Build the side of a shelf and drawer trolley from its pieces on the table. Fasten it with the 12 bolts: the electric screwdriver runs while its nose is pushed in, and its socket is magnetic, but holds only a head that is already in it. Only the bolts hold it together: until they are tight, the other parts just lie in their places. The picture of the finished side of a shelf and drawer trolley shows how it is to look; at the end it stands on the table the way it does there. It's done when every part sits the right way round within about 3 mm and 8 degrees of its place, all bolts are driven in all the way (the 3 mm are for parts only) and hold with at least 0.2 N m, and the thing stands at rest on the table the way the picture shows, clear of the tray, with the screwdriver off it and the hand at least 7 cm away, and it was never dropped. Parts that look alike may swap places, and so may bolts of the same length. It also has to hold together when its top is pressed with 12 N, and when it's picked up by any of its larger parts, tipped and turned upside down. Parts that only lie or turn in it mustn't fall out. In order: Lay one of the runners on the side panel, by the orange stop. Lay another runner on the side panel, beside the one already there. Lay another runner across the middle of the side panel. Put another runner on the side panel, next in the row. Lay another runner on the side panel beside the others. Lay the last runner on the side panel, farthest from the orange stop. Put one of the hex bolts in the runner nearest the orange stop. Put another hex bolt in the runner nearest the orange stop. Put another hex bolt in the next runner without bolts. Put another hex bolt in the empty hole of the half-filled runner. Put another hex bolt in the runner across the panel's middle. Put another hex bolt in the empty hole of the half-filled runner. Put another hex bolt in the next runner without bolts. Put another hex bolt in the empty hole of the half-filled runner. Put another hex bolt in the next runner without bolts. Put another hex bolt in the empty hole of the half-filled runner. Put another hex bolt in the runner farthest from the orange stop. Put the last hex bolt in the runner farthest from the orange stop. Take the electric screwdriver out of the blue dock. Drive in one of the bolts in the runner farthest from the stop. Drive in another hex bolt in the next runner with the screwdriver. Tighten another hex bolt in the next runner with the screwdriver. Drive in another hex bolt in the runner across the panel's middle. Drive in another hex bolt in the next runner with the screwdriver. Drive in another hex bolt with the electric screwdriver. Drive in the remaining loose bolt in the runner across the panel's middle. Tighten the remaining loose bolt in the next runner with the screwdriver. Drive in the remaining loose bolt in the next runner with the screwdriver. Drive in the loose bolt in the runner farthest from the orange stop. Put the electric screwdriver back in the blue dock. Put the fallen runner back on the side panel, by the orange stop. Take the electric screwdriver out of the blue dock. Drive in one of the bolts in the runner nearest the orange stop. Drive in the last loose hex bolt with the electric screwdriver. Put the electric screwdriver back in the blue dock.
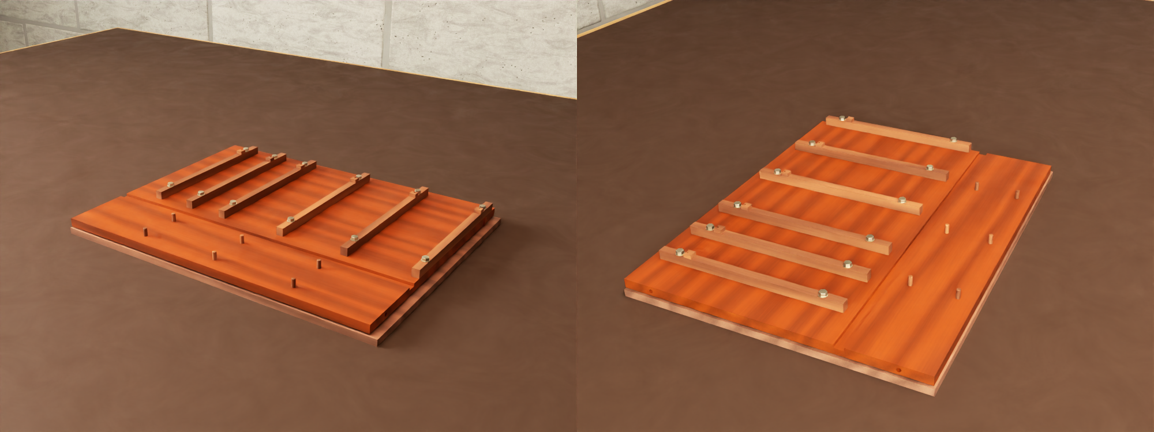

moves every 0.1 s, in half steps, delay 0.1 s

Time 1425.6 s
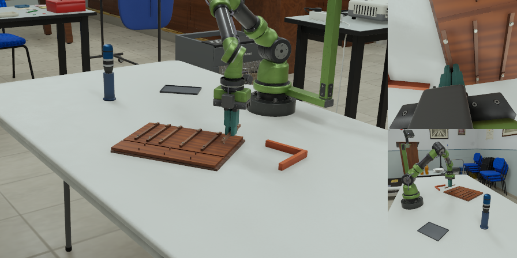C519 R529638629501600500408501539005e521545698

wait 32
R502508499
R505524495e491516489
R505530495
R507524498
R504514499
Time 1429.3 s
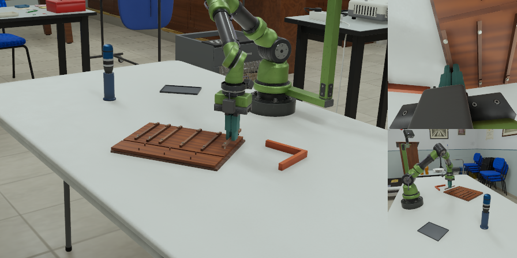C519 R530643628501600500408501539005e519548696

hold
hold
hold
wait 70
R502500499
R503500497
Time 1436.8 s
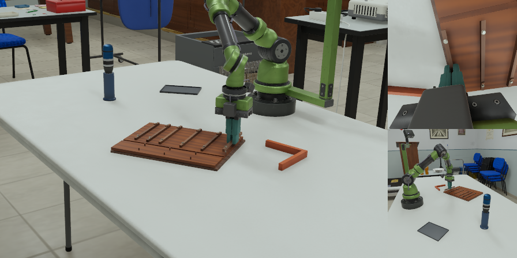C519 R530644628501600500408501539005e519548695

hold
hold
hold
hold
hold
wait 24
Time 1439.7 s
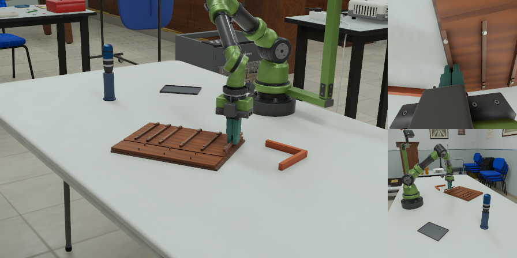C519 R531644628501600500408501539005e519548695

R500502500
R500504500
R500504500
R500504500
R500506500
hold
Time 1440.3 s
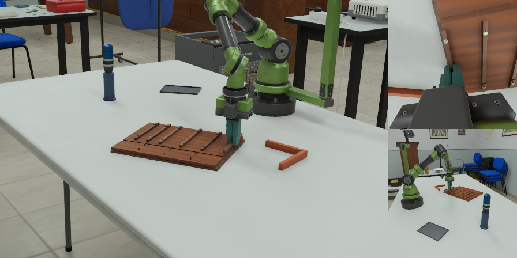C519 R531645628501600500408501539005e519548695

hold
hold
hold
hold
hold
